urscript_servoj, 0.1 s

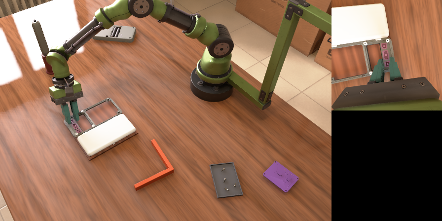R joints 29 51 7 74 2 66 34, 516 -148 33, 16 34 -93, 99 -1 17, 19. Camera 687 625 912, -39 -52 -76, -80 59 0
servoj([0.5034, 0.8963, 0.1167, 1.2849, 0.0424, 1.1576, 0.5986])
rq_move(204)

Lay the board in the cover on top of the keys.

servoj([0.5003, 0.8652, 0.1138, 1.2913, 0.0337, 1.1842, 0.6005])
